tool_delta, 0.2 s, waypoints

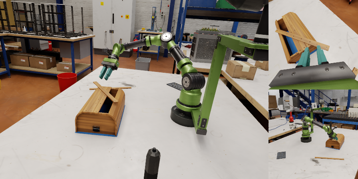R -161 337 1015, -33 70 -64, -88 2 47, 26. Camera 493, 2 37 93, 100 -7 0

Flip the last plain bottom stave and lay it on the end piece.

R495503499493510531500
